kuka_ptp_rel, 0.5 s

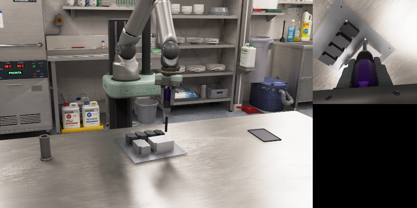R joints -29 29 -21 116 12 33 40, 498 76 202, 7 -5 -100, 63 77 0, 31. Torso joints 584. Base. Camera 1755 -408 595, -91 31 -29, 32 95 2

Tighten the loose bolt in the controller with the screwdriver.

PTP_REL {A1 -0.13, A2 0.31, A3 0.14, A4 -0.06, A5 0.08, A6 -0.23, A7 0.21}
GRIP(0.0)
